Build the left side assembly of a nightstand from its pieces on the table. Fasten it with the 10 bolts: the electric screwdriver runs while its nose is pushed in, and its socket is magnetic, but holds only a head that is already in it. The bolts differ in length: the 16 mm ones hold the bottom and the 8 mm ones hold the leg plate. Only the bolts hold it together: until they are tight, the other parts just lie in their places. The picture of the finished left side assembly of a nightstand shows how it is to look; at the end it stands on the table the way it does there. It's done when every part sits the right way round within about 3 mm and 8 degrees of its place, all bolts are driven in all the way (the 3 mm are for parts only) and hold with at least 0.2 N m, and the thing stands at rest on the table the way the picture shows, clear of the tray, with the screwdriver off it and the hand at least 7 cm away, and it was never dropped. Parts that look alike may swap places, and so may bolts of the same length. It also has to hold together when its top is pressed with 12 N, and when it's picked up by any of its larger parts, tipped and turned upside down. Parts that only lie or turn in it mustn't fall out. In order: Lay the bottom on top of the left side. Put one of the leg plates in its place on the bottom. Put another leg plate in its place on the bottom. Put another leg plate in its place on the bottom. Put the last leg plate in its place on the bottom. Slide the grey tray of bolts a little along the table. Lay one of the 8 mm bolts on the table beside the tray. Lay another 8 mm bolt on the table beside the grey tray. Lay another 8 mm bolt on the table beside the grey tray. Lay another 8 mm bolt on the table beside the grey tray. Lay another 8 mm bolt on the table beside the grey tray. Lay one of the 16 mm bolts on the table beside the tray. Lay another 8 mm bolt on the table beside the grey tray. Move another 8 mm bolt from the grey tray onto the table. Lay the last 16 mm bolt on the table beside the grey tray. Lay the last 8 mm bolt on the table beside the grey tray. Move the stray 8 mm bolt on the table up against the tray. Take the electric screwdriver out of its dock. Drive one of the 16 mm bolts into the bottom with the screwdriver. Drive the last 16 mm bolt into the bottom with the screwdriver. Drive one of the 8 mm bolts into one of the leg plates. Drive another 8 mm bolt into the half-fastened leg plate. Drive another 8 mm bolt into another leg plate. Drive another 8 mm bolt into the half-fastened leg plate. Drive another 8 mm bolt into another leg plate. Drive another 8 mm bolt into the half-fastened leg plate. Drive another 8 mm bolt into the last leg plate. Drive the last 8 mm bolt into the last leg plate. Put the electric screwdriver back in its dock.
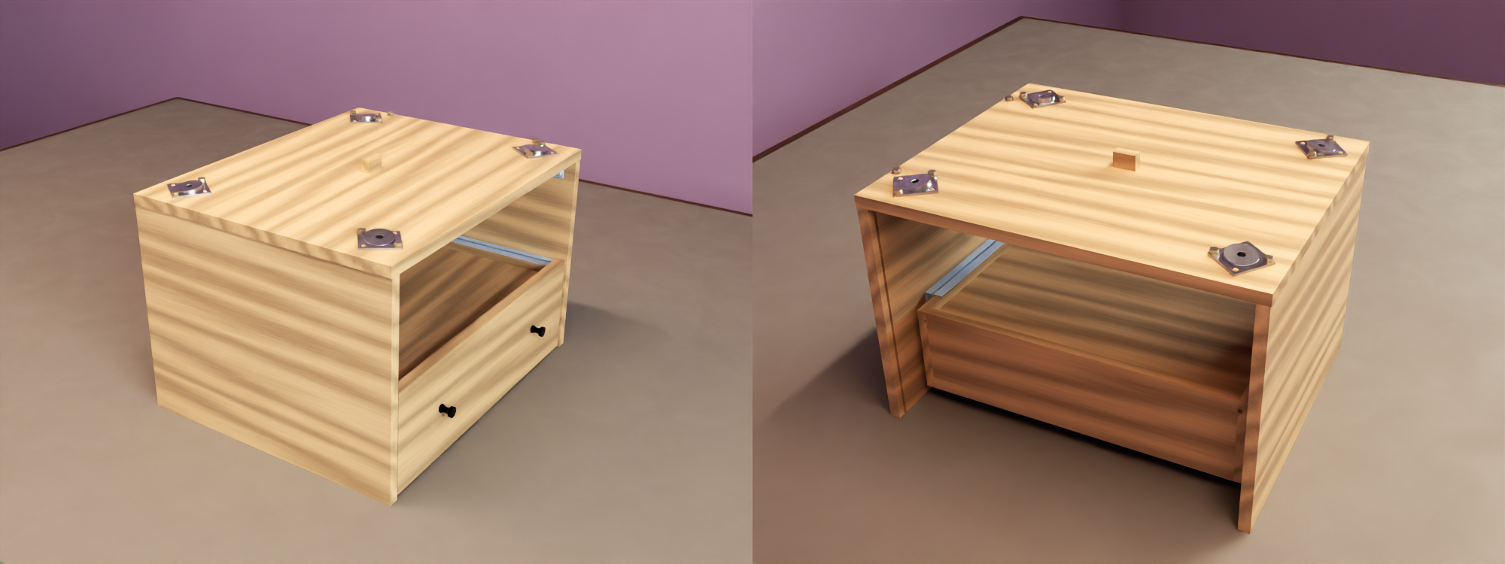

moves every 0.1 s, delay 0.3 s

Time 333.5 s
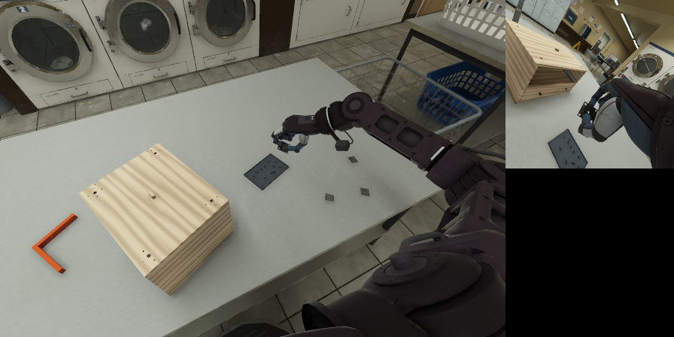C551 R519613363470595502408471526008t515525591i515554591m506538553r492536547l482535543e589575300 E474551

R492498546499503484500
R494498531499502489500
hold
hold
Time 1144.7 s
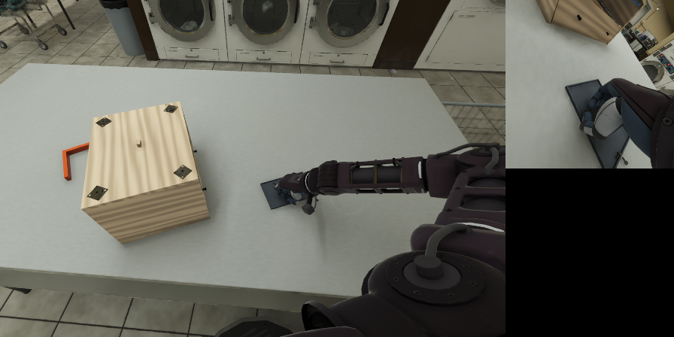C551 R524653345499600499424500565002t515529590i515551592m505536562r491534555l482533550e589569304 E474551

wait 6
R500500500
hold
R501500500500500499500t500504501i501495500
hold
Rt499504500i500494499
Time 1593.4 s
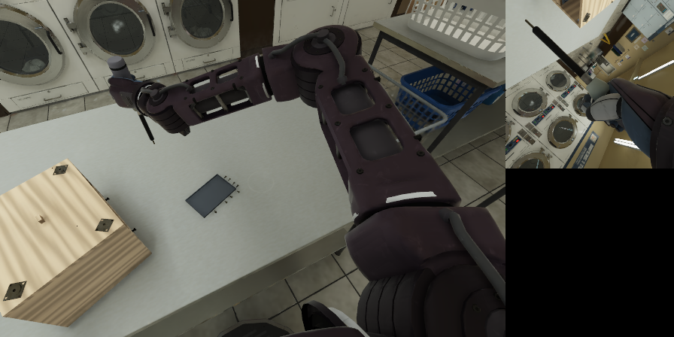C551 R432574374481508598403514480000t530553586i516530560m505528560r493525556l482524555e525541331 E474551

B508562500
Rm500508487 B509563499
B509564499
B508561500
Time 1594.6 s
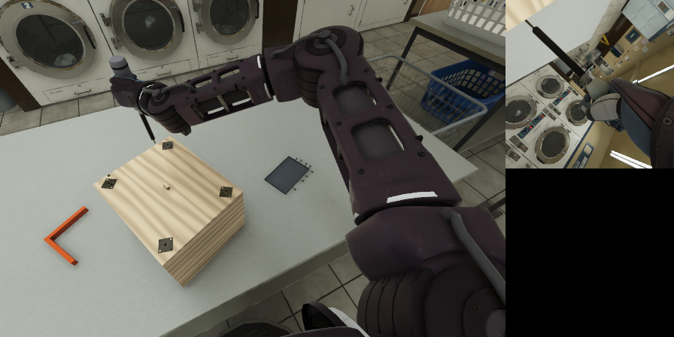C551 R433574375482508598403514480000t530553586i516530560m504528560r492525556l482524555e528541331 E474551

hold
hold
hold
Ri502509484m501508487l500509484
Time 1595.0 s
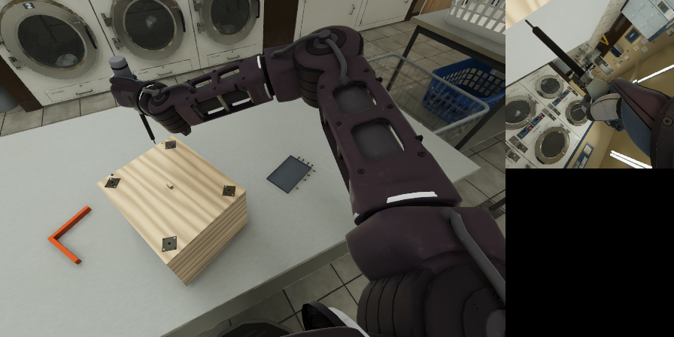C551 R433574375481508598403514480000t530553586i516530560m504528560r492525556l483524555e525541331 E474551

hold
Rl499509484
Rm500508487
hold
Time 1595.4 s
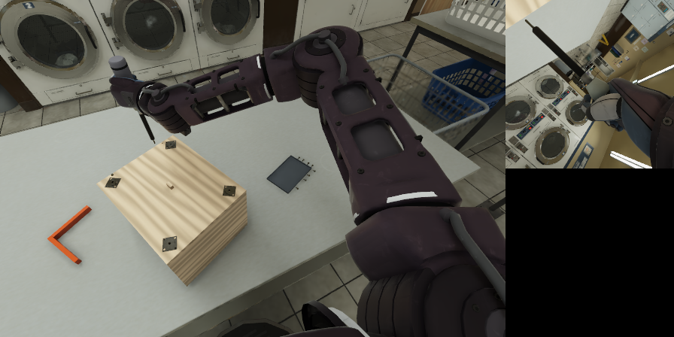C551 R433574375481508598403514480000t530553586i517530560m505528560r492525556l483524555e526541331 E474551

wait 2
Rr499511490
hold
R502508500
R505520502
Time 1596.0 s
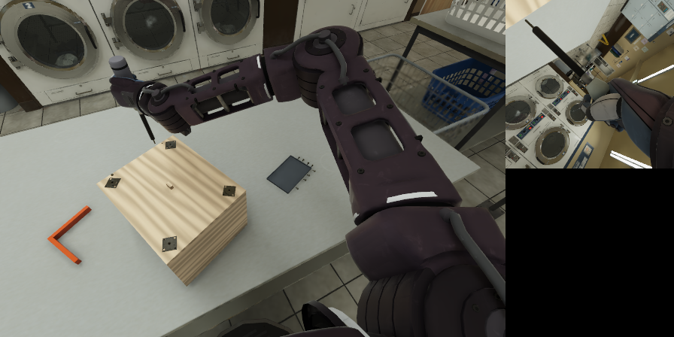C551 R433574375481508598403514480000t530553586i517530560m505528560r492525556l482524555e526541331 E474551

R505524502m499508487
R502520500
R500511498
R499504497
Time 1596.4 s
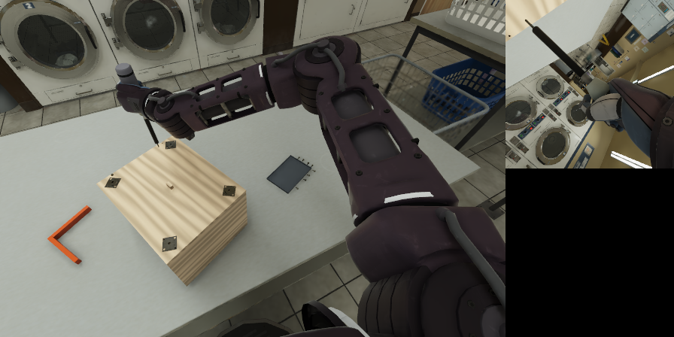C551 R434579376481508598403514480000t530553586i517530560m505528560r493524556l482524555e526544331 E474551

hold
hold
Ri501509485m500508487
Rr499512491
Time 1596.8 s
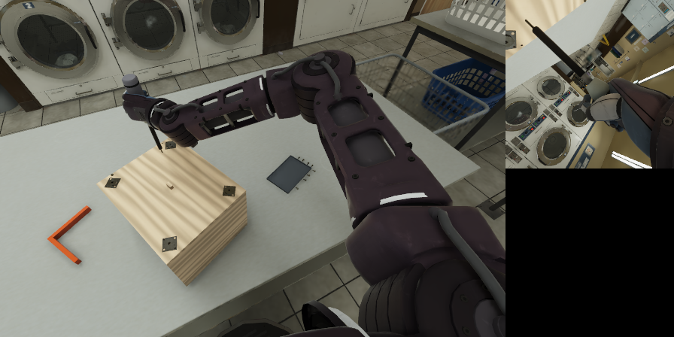C551 R434584375481508598403514480000t530553586i517530560m504528560r493524556l482524555e527549331 E474551

hold
hold
hold
hold
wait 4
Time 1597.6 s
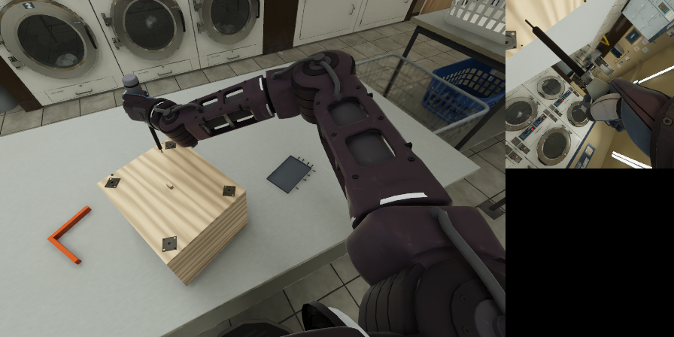C551 R434584375481508598403514480000t530553586i516530560m504528560r493525556l482524555e527549331 E474551

hold
Rr498511490
hold
Rm501508487
R499499500
R498499506
R496500511
R495500514m500508487
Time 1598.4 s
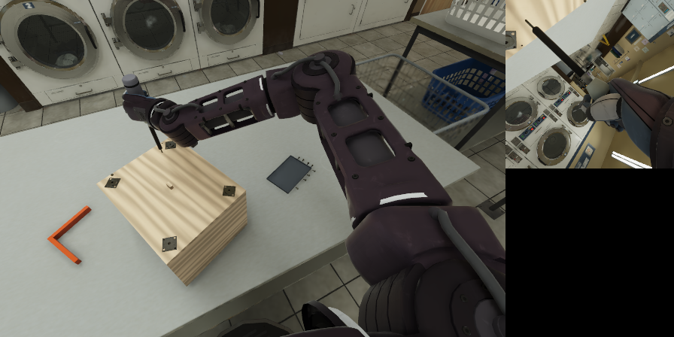C551 R434584376481508598403514480000t530553586i516530560m505528560r492525556l482524555e527549331 E474551

R495501515500500501500
R495501515e492503499
R496502514
R496502510
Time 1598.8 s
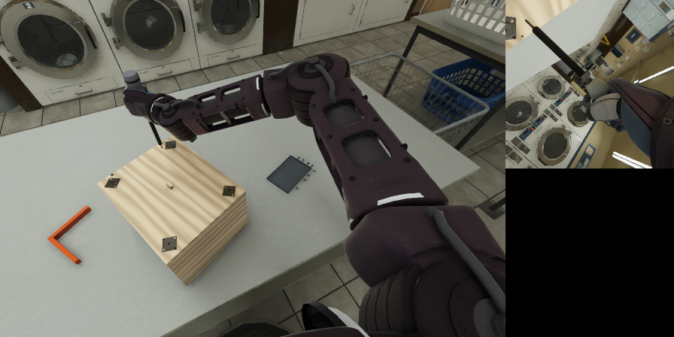C551 R433584381481508598403514480000t530553586i516530560m505528560r492525556l482524555e525550331 E474551

R497503506
R498501502
Rm499508487
hold
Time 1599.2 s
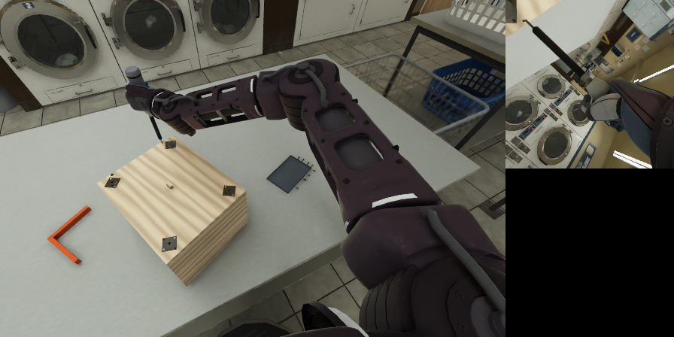C551 R431586387481508598403513481000t530553586i516530560m505528560r492525556l482524555e522552330 E474551

hold
hold
Rr499512491
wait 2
Rm500508487l500509483
hold
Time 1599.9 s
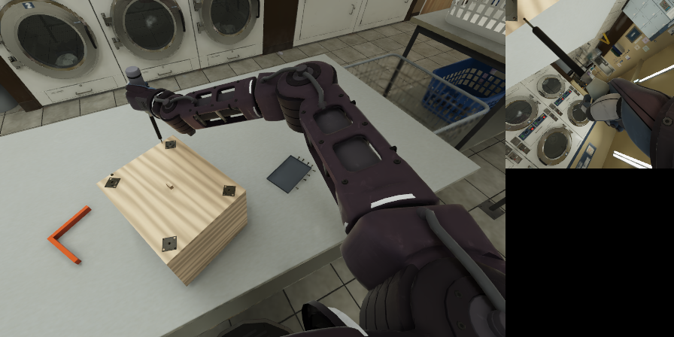C551 R431586388481508598403513481000t530553586i516530560m504528560r493525556l482524555e521553330 E474551

hold
R499499498
R499500498r499511490
hold
R499500499
R499500499
R499500498
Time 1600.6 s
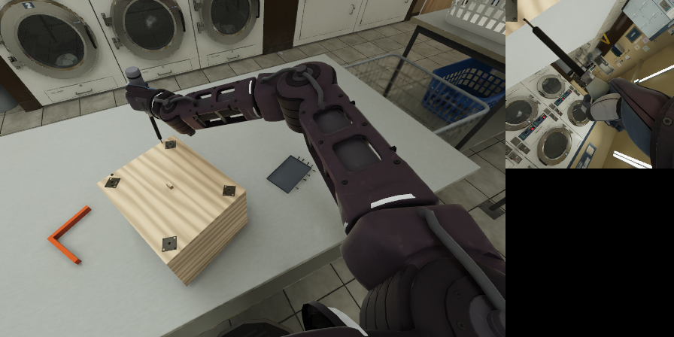C551 R431586387481508598403513481000t530553586i516530560m504528560r493525556l482524555e521553330 E474551

R499500498
R500500498
R500501499
R500503499
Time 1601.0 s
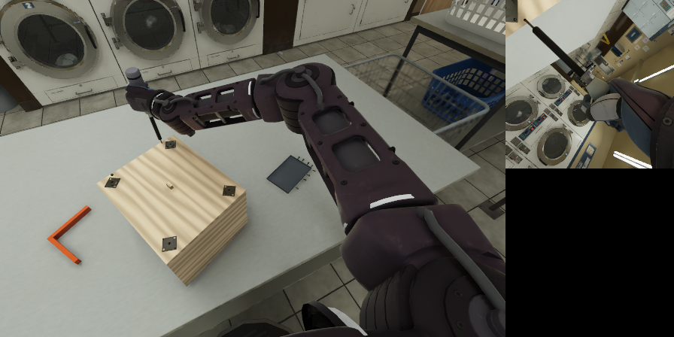C551 R431587387481508598403513481000t530553586i516530560m504528560r493525556l482524555e521553330 E474551

R499499498m501508487
hold
R499499499
hold
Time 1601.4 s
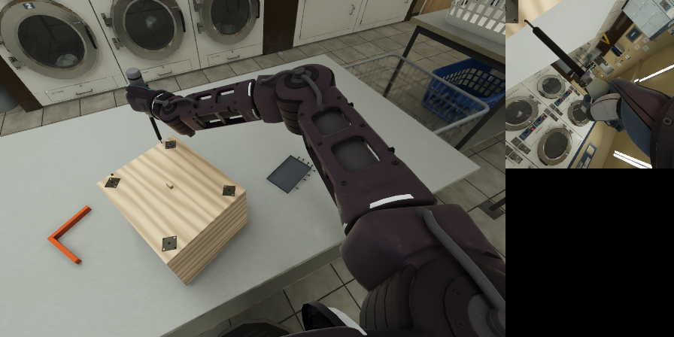C551 R431587388482508598403513481000t530553586i516530560m504528560r493525556l482524555e520554330 E474551

hold
Ri502509484m500508487
hold
hold
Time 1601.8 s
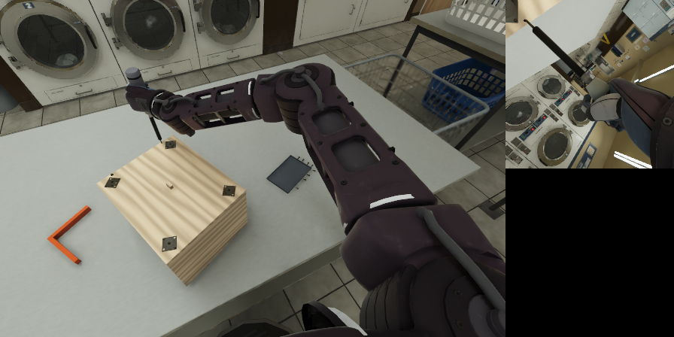C551 R431587388481508598403513480000t530553586i516530560m505528560r493525556l482524555e521553330 E474551

hold
Rm499508487
hold
Rr498511491
Rl500509484
hold
R500499499
hold
R501500499
R501499499
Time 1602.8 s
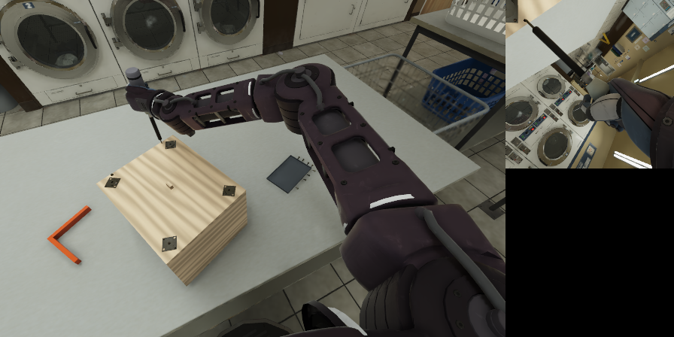C551 R431587388481508598403513480000t530553586i517530560m504528560r492525556l482524555e521554330 E474551

hold
R499499499i501509485
Rm500509488
R498500499
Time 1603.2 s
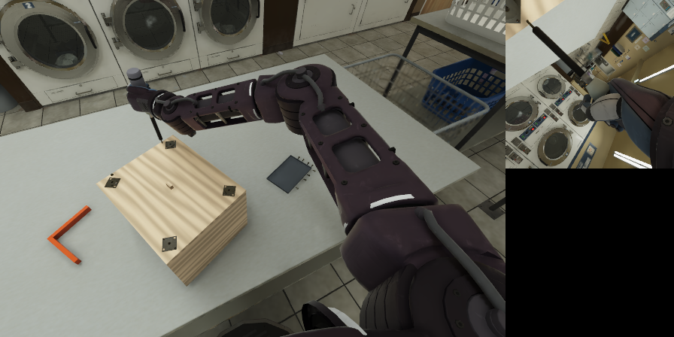C551 R431587388481508598403513481000t530553586i517530560m504528560r492525556l482524555e521554330 E474551

R499500498
R499500497
hold
R500499497
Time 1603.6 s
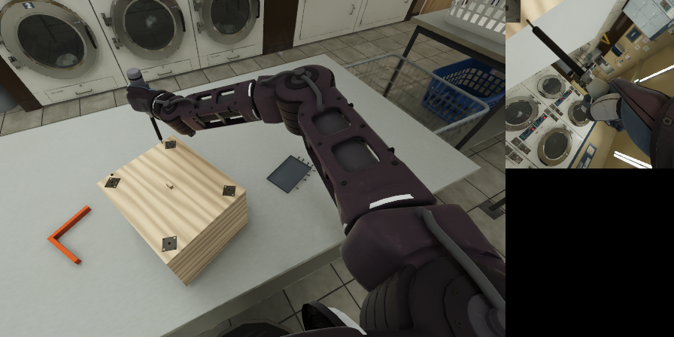C551 R431587388481508598403513481000t530553586i516530560m504528560r492525556l482524555e521554330 E474551

R501500498
hold
R501500499m501508487r499511491
R500500499
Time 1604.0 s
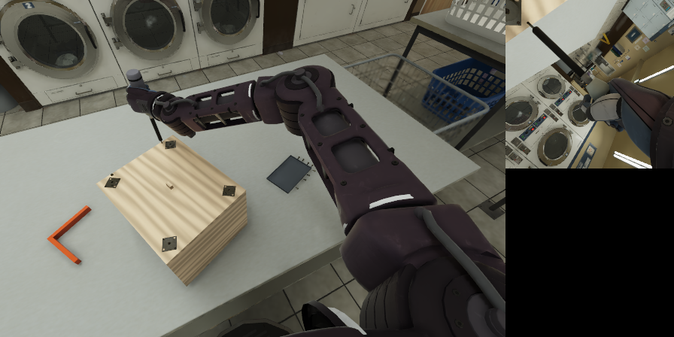C551 R431588388481508598403513480000t530553586i516530560m504528560r492525556l482524555e521554330 E474551

hold
R499500499
R499500498m500508487
R499500498
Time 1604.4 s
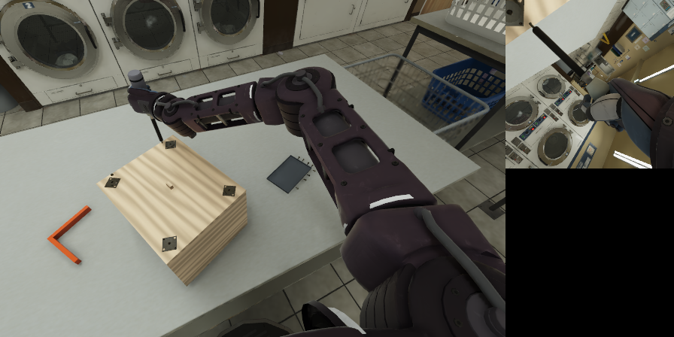C551 R431588388482508598403513481000t530553586i516530560m505528560r493525556l482524555e521555330 E474551

hold
hold
hold
Rm499508487r499511490
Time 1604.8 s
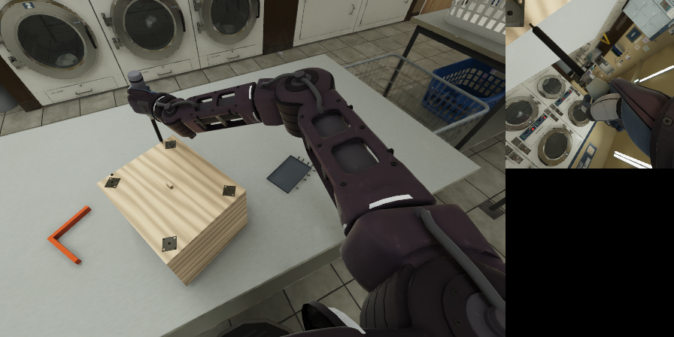C551 R431589388481508598403513481000t530553586i516530560m505528560r493525556l482524555e521555330 E474551

hold
Re511553492
R500499499
R504502501
R502502500500501501500
R499502498m500508487
R500502499
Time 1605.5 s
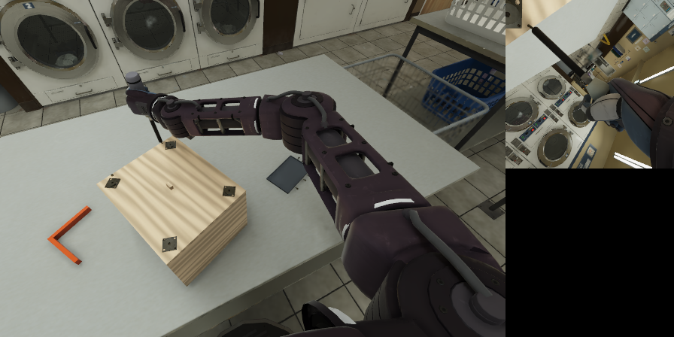C551 R430589387481508598403514480000t530553586i516530560m504528560r493525556l482524555e523567328 E474551

R500503499
hold
R499503499l499509484
hold
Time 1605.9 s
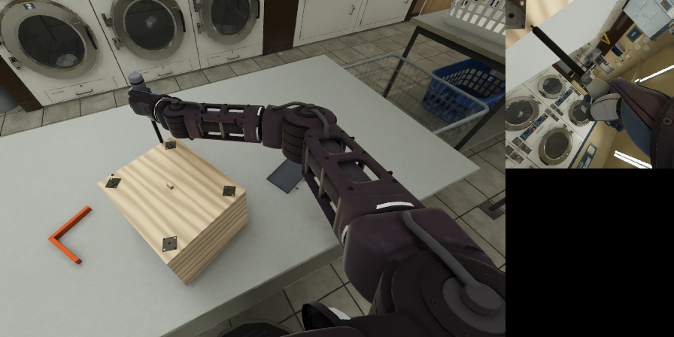C551 R431590388482508598403513481000t530553586i516530560m504528560r493525556l482524555e523570328 E474551

R499504498i502509485
hold
hold
Rm501508487
hold
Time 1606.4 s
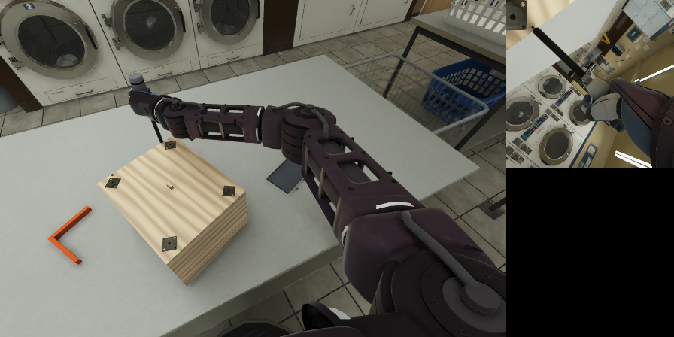C551 R431590388482509598403513481000t530553586i516530560m504528560r493525556l482524555e523570328 E474551

R500504499l500509483
Rr498511491
hold
hold
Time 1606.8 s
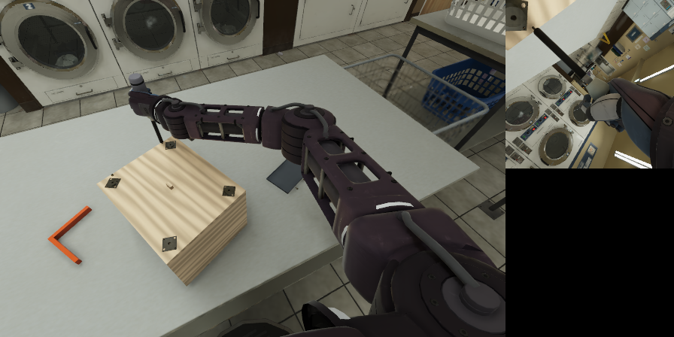C551 R431590388482508598403513481000t530553586i517530560m505528560r493525556l482524555e523570328 E474551

hold
hold
R499504498m500508488
hold
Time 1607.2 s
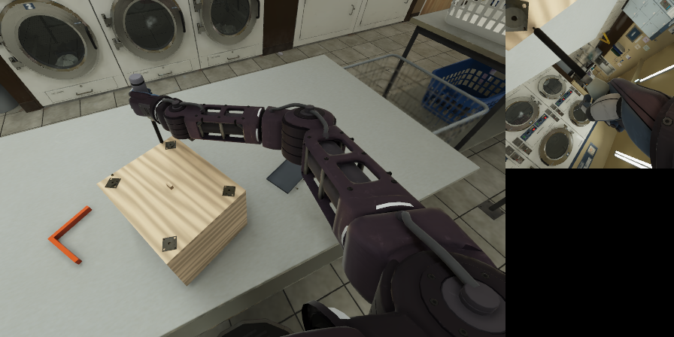C551 R431591388482509598403513481000t530553586i517530560m505528560r492525556l482524555e523570328 E474551

Rl501510483
Rr499511491
R499504499
Rm499508488
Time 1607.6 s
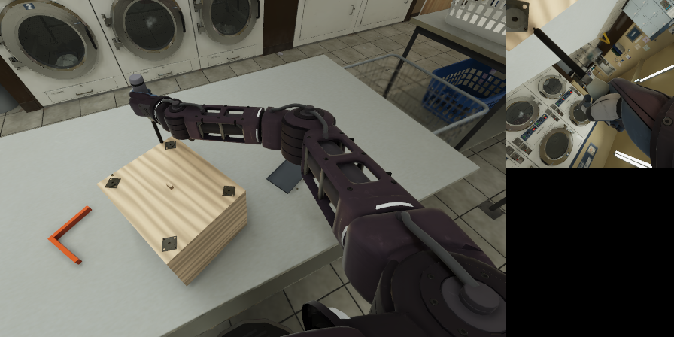C551 R431591388482509598403513481000t530553586i517530560m505528560r492525556l482524555e523571328 E474551

hold
Rl500509483
R500504498
hold
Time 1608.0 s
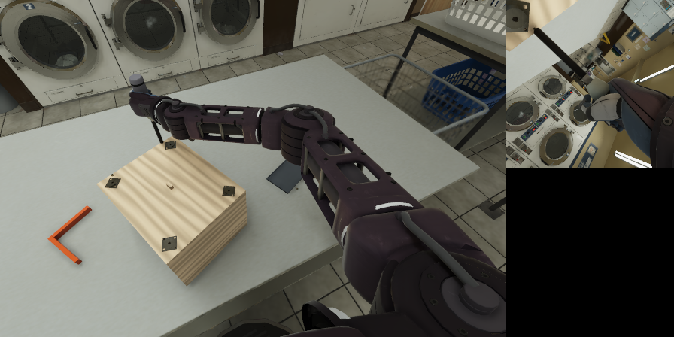C551 R431591388482509598403513481000t530553586i517530560m505528560r492525556l483524555e523571328 E474551

hold
R499504499m500508488
Rl499509484
hold
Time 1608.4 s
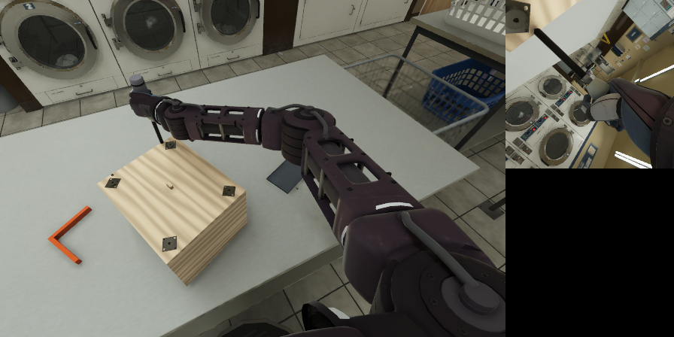C551 R431591388482509598403513481000t530553586i517530560m504528560r492525556l483524555e523571328 E474551

hold
Rm501508488
R500504498
hold
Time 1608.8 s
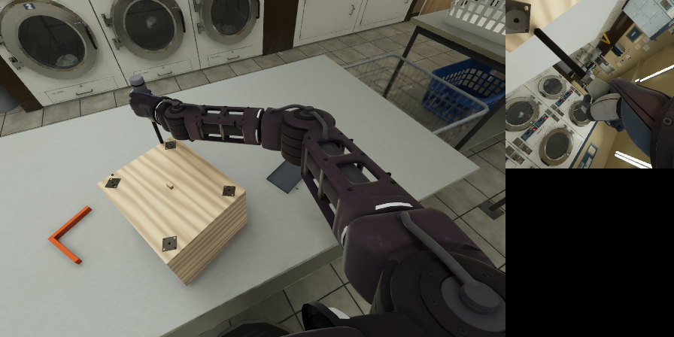C551 R431591388482509598403513481000t530553586i517530560m504528560r492525556l482524555e523571328 E474551

Rr499511490
Ri501509485
hold
Rl500509483e497542484
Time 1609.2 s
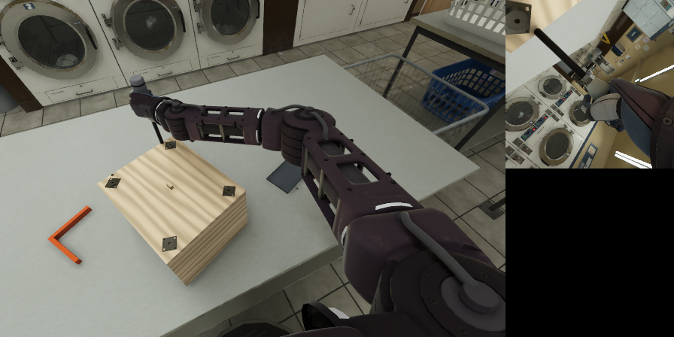C551 R431591388482509598403512481000t530553586i517530560m505528560r492525556l482524555e523571328 E474551

hold
hold
R499503498m500508488
hold
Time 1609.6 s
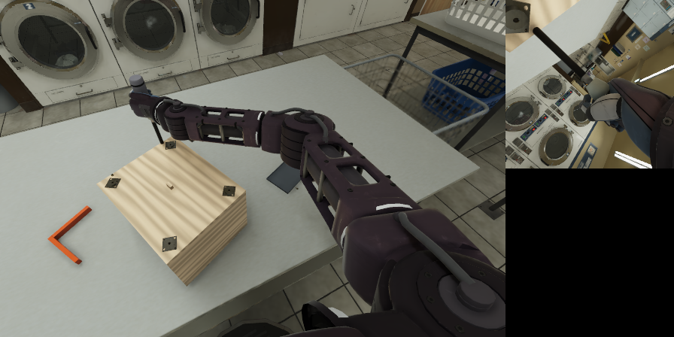C551 R430591388482509598403513481000t530553586i516530560m505528560r493525556l482524555e523576326 E474551

hold
hold
Rr499511491
R499504499
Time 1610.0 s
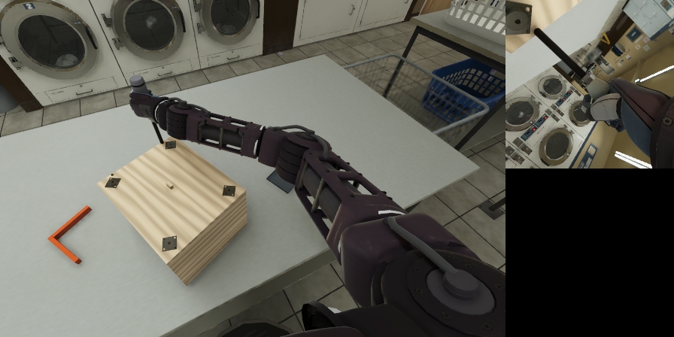C551 R431591388482509598403513481000t530553586i516530560m505528560r493525556l482524555e522581324 E474551

Rm499508488l501510483
hold
hold
hold
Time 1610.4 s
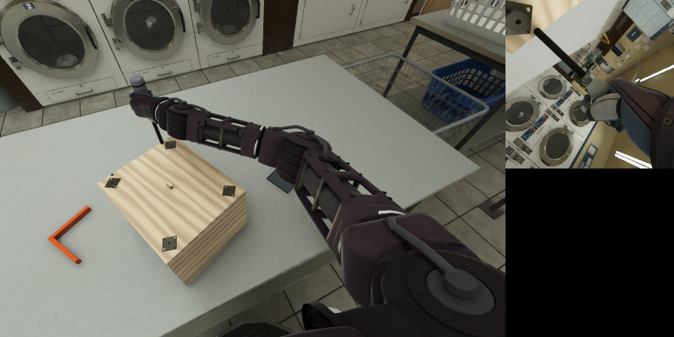C551 R431592388482509598403513481000t530553586i516530560m505528560r493525556l482524555e522581324 E474551

hold
Rm500508487
Re499508497
Rl500509484
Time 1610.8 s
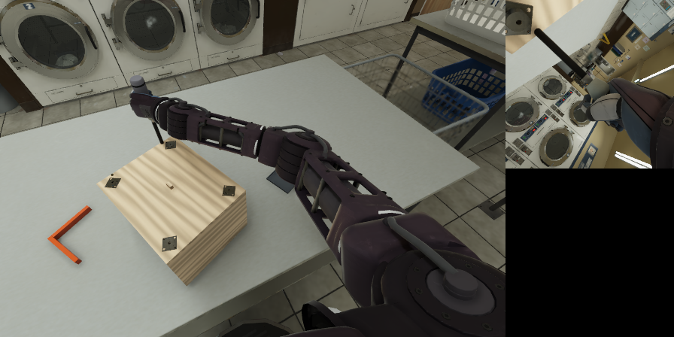C551 R431592388482509598403513481000t530553586i516530560m504529560r493525556l483524555e522581324 E474551

R499500498
R500495497m501508487l499509484
R500491496i502509484
R500486494
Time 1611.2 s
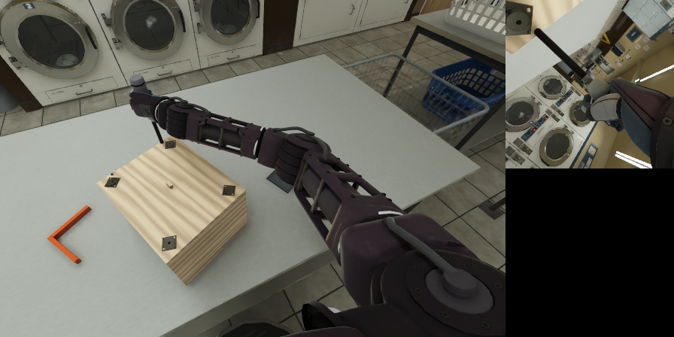C551 R431591388482509598403512481000t530553586i516530560m504529560r493525556l483524555e522582324 E474551

R501485493
R501493495
hold
hold
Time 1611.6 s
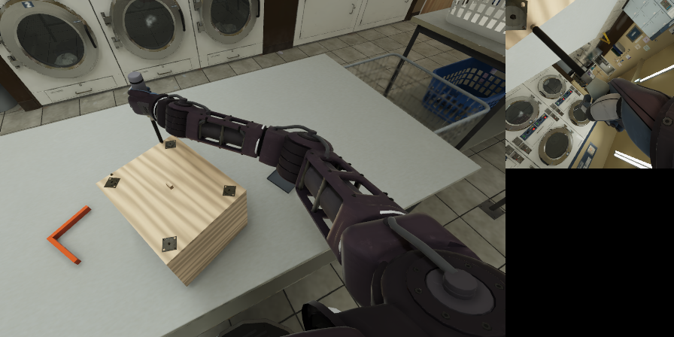C551 R431588387482508598403513481000t530553586i517530560m505528560r493525556l482524555e524580323 E474551

Rm500508488
hold
hold
hold
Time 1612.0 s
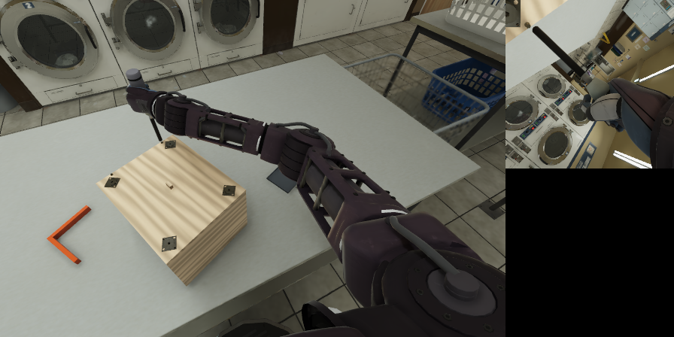C551 R431587387482508598403513481000t530553586i517530560m505528560r493525556l482524555e524580324 E474551

Rm499508488
hold
hold
Rr498511490
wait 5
Rm500508488
Rl500509483
hold
hold
Ri501509485
Rm501508488r499511491
hold
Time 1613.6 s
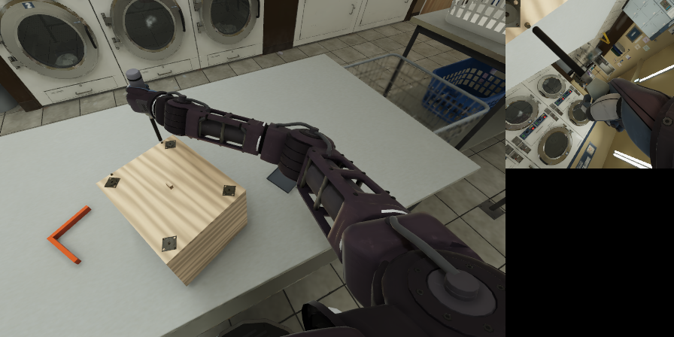C551 R431587387482508598403513481000t530553586i516530560m504528560r493525556l482524555e524580324 E474551

hold
hold
hold
hold
Rm500508488
hold
hold
hold
Rm499508488
Rl501510483
hold
hold
hold
Rl500509483
hold
hold
Rm500508488
Rl499509484
hold
Rr499511490
hold
hold
Ri502509485
Rm501508488
hold
hold
hold
hold
hold
Rm500508488
Rr498511491
hold
Rm499508488l500509483
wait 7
Rm500508488
hold
hold
Ri501509485
hold
Rr499511490
hold
Rm501508488l501510483
hold
hold
Rr499511491
R499498498
R499491500m500508488l500509483
R498483503
R494485512l499509484
R489491521
R486496527m499508488
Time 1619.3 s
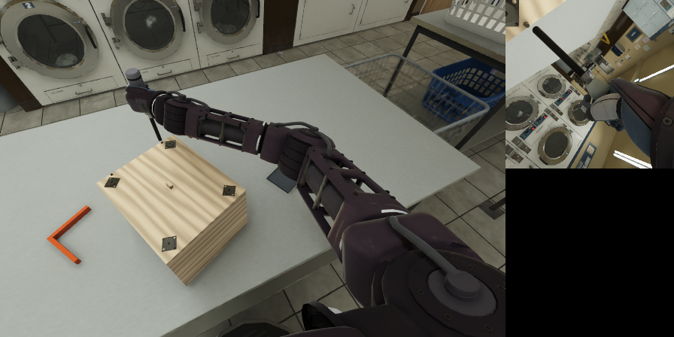C551 R431586387482508598403513481000t530553586i516530560m505528560r493525556l483524555e524579324 E474551

R485499528
R490499518
hold
hold
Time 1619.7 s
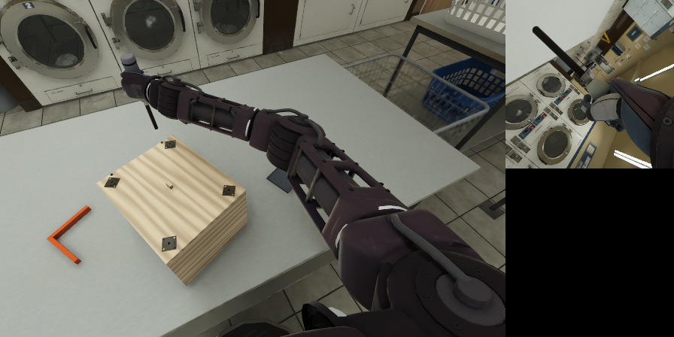C551 R427582395482508598403513481000t530553586i516530560m505528560r493525556l482524555e516573326 E474551

hold
hold
hold
B500499500
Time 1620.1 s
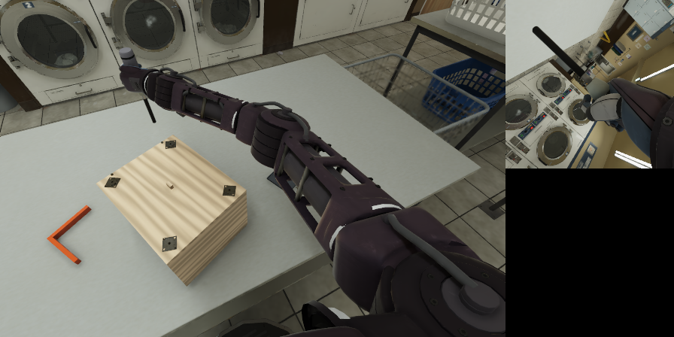C551 R425582400482508598403513481000t530553586i516530560m504528560r493525556l482524555e511570325 E474551

Rm500508488r498511490 B500493500
B500485500
B500476500
B500468500
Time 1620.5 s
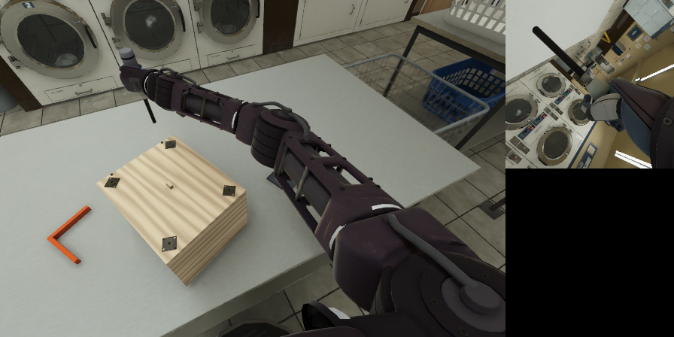C551 R425582400482508598403513481000t530553586i516530560m504528560r493525556l482524555e511570325 E474551

B500460500
B500453499
B500448499
Rr499511491 B500443500
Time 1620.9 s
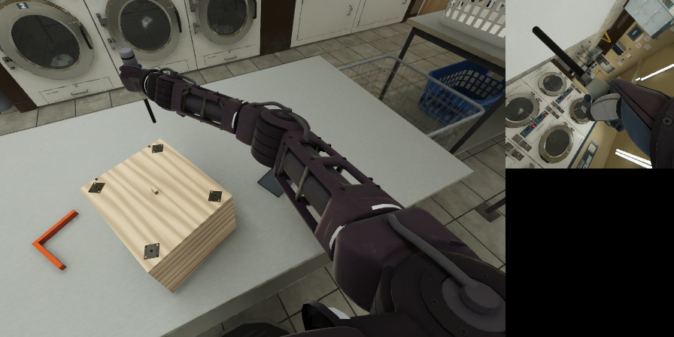C551 R425582400482508598403513481000t530553586i516530560m504528560r492525556l482524555e509570324 E474551

Rm501508488 B500441500
B500438500
B500438499
B500439499
